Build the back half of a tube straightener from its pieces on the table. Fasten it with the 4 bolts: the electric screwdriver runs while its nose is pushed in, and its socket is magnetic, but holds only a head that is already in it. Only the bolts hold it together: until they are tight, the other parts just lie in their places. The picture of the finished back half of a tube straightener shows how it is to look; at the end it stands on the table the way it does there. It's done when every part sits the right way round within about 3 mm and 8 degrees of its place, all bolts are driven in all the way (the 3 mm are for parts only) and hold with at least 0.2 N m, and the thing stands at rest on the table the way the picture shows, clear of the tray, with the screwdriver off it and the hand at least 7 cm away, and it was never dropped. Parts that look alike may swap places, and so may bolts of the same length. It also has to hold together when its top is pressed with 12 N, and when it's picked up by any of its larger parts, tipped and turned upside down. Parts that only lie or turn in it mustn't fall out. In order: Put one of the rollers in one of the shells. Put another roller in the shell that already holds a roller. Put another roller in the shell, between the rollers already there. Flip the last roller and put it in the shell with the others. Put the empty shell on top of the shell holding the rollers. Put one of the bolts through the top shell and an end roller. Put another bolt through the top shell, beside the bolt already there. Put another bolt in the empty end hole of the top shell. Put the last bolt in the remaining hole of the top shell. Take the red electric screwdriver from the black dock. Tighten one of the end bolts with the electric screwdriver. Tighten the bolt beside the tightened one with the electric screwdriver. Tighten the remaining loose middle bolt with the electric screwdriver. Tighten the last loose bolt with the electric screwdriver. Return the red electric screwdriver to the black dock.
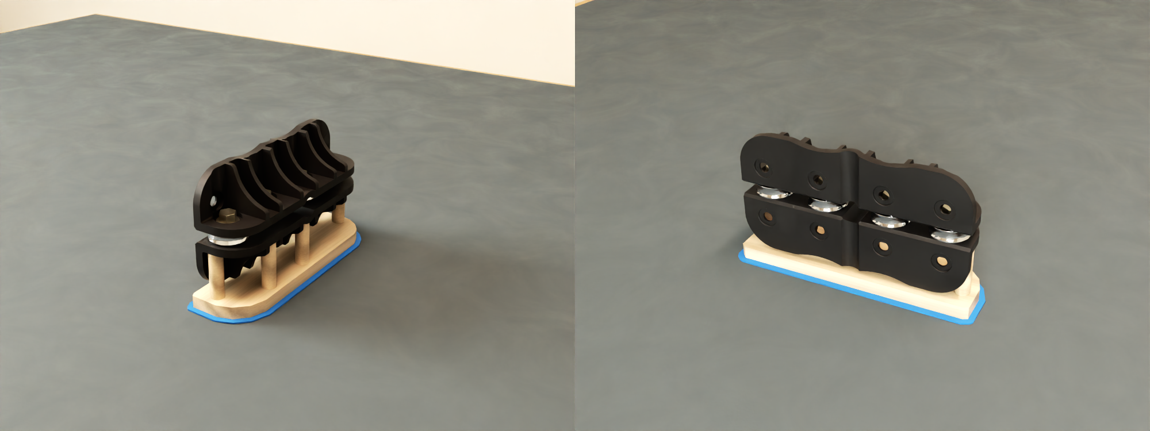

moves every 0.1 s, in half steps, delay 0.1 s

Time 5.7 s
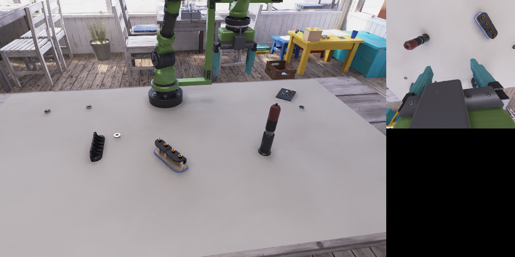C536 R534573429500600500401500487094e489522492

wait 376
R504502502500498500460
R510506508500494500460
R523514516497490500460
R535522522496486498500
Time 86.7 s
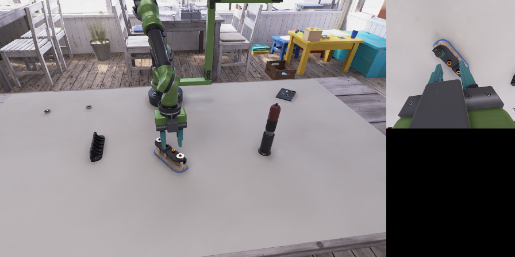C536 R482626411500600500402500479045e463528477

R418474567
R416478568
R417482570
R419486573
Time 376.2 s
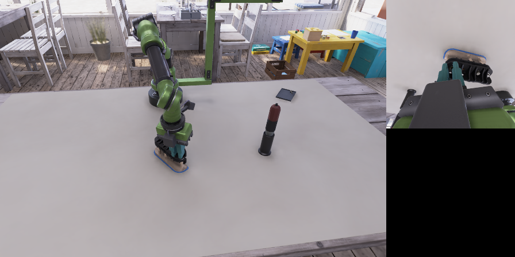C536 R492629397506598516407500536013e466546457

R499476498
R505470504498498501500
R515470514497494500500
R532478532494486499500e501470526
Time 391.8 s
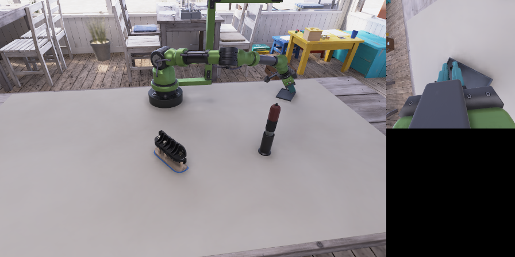C536 R637643538557578528508528404012e539580485

hold
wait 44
R500500500502500499488
hold
hold
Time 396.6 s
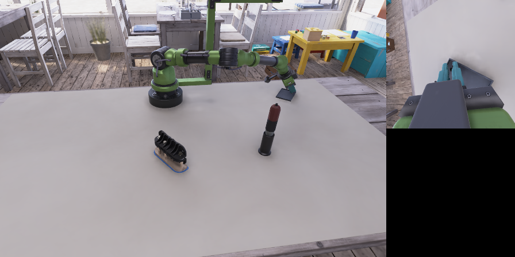C536 R637643538557577528509529405012e539580484

hold
hold
hold
hold
hold
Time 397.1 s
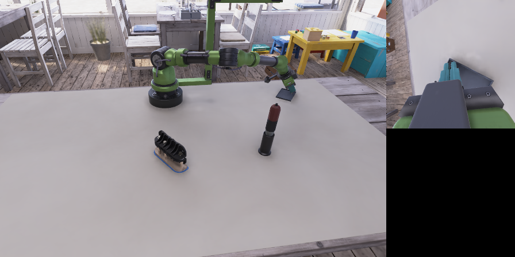C536 R637643538557577528509529405006e539580484

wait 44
R500496500
R500486500
R499474498500500503500
R494466495
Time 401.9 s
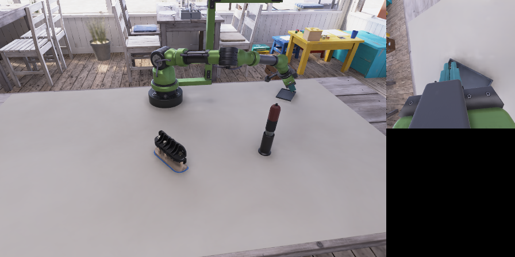C536 R637641538557577528508529405006e539579484

R484470487500500507500
R468486468499500516500
R453498450498500526500
R438506436498500533500e475492464
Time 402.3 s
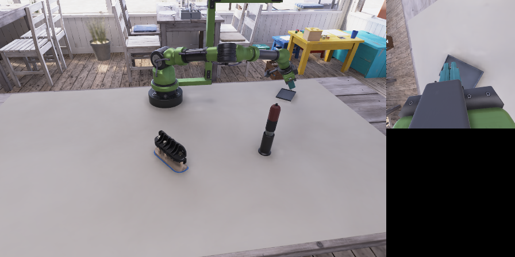C536 R631636531548583527505529404006e535574481

R428508428499502537500
R419512422500502539500
R417510424501500540500
R422508427502500538500
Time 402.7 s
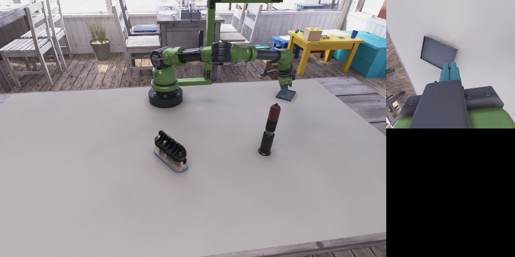C536 R617638517528592527497529404006e531572474

R433506435502502535500
R443512447502502528500e485504481
R459518463502500520500
R479522480
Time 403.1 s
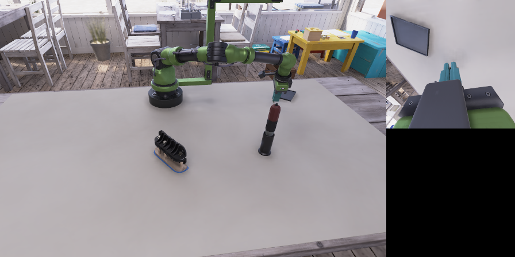C536 R603640505507595529490530405006e526570469

R494522492
R500516497498500501500
R502510499
R501508502
